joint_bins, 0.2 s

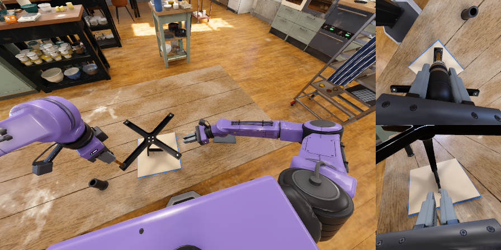R joints 61 65 83 111 -26 -28 92, 429 -93 128, 16 88 -45, 98 -18 0, 13. L joints 134 67 64 138 -35 -107 45, 340 205 337, 1 0 -100, 82 57 1, 34. Torso joints 802. Base. Camera 119 -19 746, 54 -15 -83, -27 -96 0

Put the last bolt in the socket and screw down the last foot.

128 128 128 128 128 128 128 35 126 128 127 128 125 130 127 0 128 128 128 128
